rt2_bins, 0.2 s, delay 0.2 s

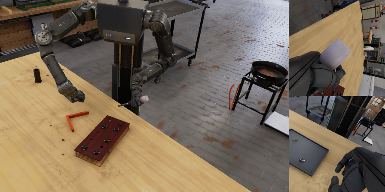R 329 -196 796, -13 -25 -96, -82 58 -4, 3, tips 14 28 91, 16 50 92, 6 37 62, -8 33 55, -18 33 50. L 398 182 919, 96 -17 22, -28 -61 74, 0, tips 30 -55 86, 16 -31 58, 5 -29 59, -8 -26 55, -18 -25 53. Base. Camera 1541 431 1787, -81 -14 -57, -22 97 8

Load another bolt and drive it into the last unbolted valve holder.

0 119 116 125 124 132 154 246 128 128 128 128 128 128 128 128 128 128 128 128 128 128 128 120 135 115 114 133 137 255 128 128 128 128 128 128 128 128 128 128 128 128 128 128 128 128 128 128
